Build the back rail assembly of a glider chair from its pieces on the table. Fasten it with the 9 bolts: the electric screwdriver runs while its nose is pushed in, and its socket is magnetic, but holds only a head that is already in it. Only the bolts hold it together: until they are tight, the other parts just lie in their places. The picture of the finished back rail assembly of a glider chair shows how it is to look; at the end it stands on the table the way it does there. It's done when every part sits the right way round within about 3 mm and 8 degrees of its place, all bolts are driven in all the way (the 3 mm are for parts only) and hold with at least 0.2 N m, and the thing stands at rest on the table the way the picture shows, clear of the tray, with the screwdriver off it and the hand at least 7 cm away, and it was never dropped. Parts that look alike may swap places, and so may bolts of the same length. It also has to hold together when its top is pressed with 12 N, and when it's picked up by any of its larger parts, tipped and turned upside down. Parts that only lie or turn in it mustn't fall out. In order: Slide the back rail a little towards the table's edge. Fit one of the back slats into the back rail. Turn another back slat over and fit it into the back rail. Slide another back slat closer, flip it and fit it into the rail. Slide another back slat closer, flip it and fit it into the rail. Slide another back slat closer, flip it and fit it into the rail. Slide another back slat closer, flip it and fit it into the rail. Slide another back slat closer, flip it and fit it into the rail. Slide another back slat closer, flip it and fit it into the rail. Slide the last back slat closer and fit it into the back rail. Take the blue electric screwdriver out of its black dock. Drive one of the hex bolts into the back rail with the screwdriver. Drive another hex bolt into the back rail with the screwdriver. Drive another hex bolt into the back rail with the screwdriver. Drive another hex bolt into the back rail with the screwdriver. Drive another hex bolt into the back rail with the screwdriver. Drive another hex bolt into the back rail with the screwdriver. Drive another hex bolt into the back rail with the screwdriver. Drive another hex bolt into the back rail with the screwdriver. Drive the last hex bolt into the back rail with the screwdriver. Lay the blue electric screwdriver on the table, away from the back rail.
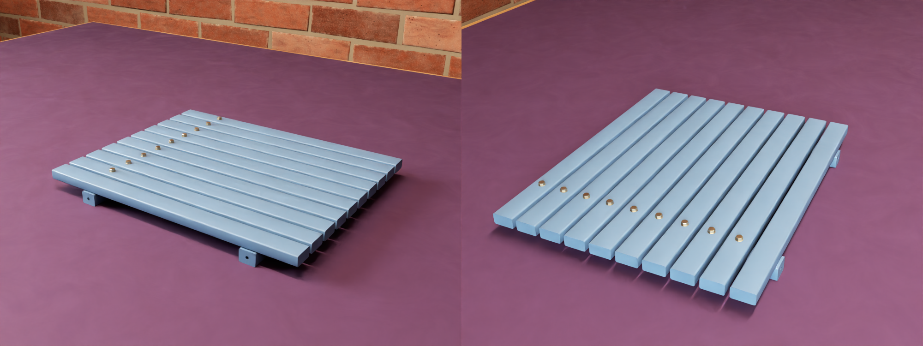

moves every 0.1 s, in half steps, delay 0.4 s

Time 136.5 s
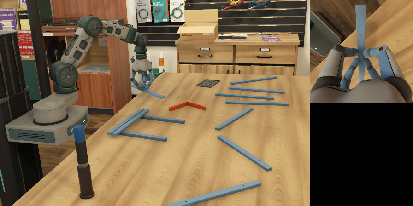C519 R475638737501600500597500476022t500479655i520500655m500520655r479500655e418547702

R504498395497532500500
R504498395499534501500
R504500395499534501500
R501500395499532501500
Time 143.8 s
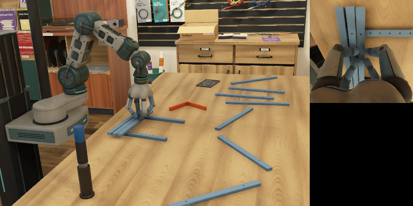C519 R474644649492599509532511406027t500476656i523500656m500522656r478500656e423539664

Rt500497500i504500500m500504500r496500500
Rt500497500
R500498500t500497500i503500500m500503500r497500500
R500496500t500498500
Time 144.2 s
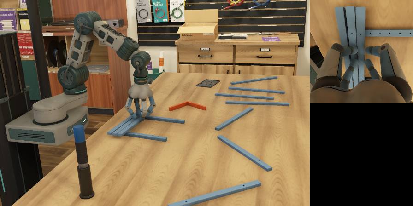C519 R474644649492599509532511406038t500471657i528500657m500529657r471500657e423539664

R500494500t500498500i502500500m500502500r498500500
R500488500
R500482500t500498500i502500500m500502500r498500500
R499478501499500499500
R499474504497500497500t500497500i503500500m500503500r497500500
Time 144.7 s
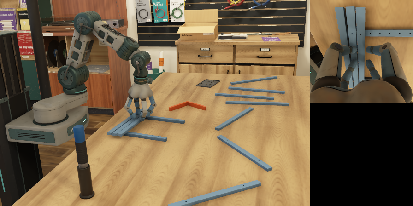C519 R474644649493599509532511406045t500468657i532500657m500532657r468500657e423539664

R497468506493500496500t500498500
R497462506492500494500t500497500i503500500m500503500r497500500
R496458507494500494500
R496458507494500494500t500498500i503500500m500503500r497500500
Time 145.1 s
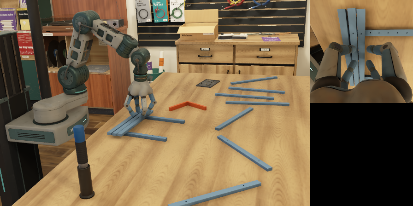C519 R474640649493599508532510406049t500466657i534500657m500534657r466500657e421538664

R497464506493500496500i502500500m500502500r498500500
R497472506494500497500t500499500
R497482503
R499494501499500499500
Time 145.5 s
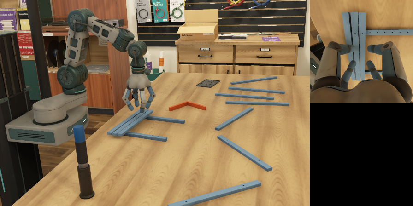C519 R474633650497600504532504405055t500463657i537500657m500537657r463500657e414536668

hold
hold
hold
hold
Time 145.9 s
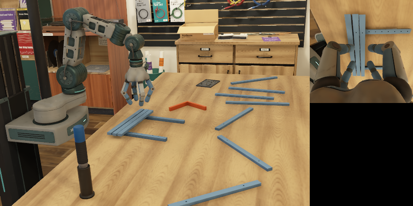C519 R473627651500600500532500405058t500462658i538500657m500538657r462500657e409535671

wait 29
R501502496t500495500i505500500m500505500r495500500
R504508484
R509514475t500490500i510500500m500510500r490500500
R513520468t500490500i511500500m500510500r490500500
R516522465t500491500m500509500r491500500
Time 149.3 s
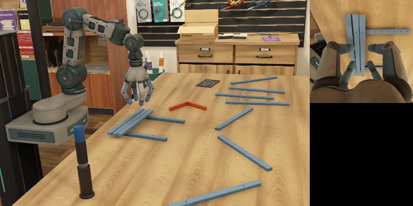C519 R473627651500600500532500405058t500462658i538500657m500539657r462500657e409535671

R514522463t500488500i513500500m500513500r487500500
R513522462500498500500t500492500i509500500m500509500r491500500
R513522462t500485500i516500500m500516500r484500500
R514522463t500493500i508500500m500508500r492500500
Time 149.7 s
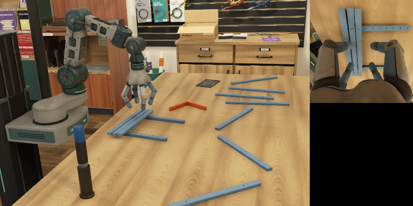C519 R475630645500600500532500405079t500451658i549500657m500548658r452500657e413535669

R513522465t500484500i517500500m500517500r483500500
R512522466t500493500i508500500m500508500r492500500e523514483
R509520469500498500500t500484500i516500500m500516500r484500500
R507516476t500493500i508500500m500508500r492500500
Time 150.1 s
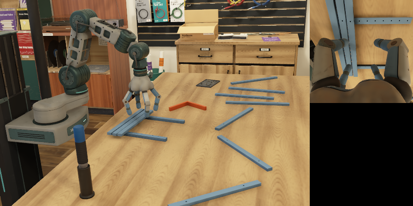C519 R478635638500600500533500406105t500437658i562500658m500562658r438500658e419537664

R507516482t500490500i511500500m500511500r489500500
R504514490
R500514494
R500512497
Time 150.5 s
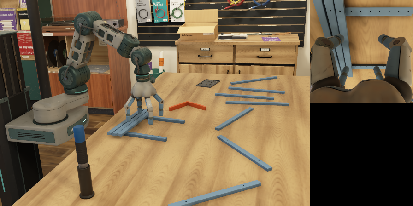C519 R480639631500600500534500406133t500423658i576500658m500576658r425500658e424539660

R501508499
R500504500
hold
hold
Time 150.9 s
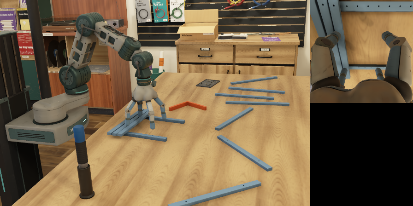C519 R481642629500600500534500406149t500416658i584500658m500584658r416500658e426540658

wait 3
R500502500
hold
R500504500
R500504500
R500504500
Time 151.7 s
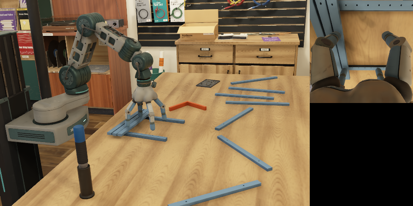C519 R481643629500600500534500406149t500416658i584500658m500584658r416500658e427541658

R500504500
R500504500
R500504500
hold
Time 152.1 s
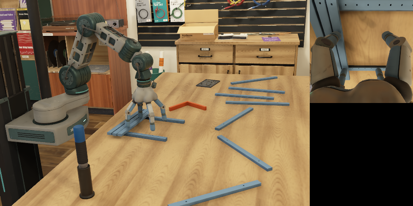C519 R481644629500600500534500406149t500416658i584500658m500584658r416500658e427541657

R500504500
hold
R500500500
hold
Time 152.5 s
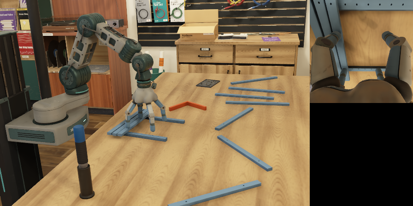C519 R481645629500600500534500406149t500416658i584500658m500584658r416500658e428541657

Rt500499499r500500499
hold
hold
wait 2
Rr500500501
